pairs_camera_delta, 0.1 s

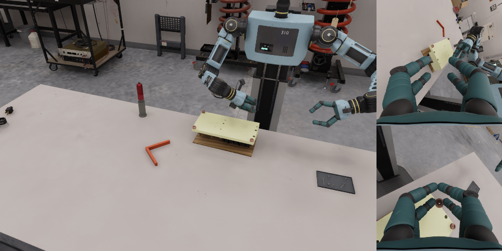R 314 -88 1353, 82 40 41, 41 11 -91, 0, tips 18 -10 128, 19 5 127, -19 15 130, -19 -15 130. L 537 -39 1187, -89 25 38, -28 -96 -2, 33, tips 18 25 131, 19 -25 131, -19 -25 131, -19 25 131. Base. Camera 929, 0 -81 -59

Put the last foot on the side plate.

R: position x=-1 y=+16 z=+13 rotation rx=+16.1 ry=-0.3 rz=+0.4 thumb thumb_x=+0 thumb_y=+0 thumb_z=+0 index index_x=+0 index_y=+0 index_z=-1 middle middle_x=+0 middle_y=-11 middle_z=-4 ring ring_x=+0 ring_y=+11 ring_z=-4 | L: position x=+0 y=+0 z=+0 rotation rx=+0.0 ry=+0.0 rz=+0.0 grip=-1 thumb thumb_x=+0 thumb_y=+0 thumb_z=+0 index index_x=+0 index_y=-1 index_z=+0 middle middle_x=+0 middle_y=+0 middle_z=+0 ring ring_x=+0 ring_y=+0 ring_z=+0
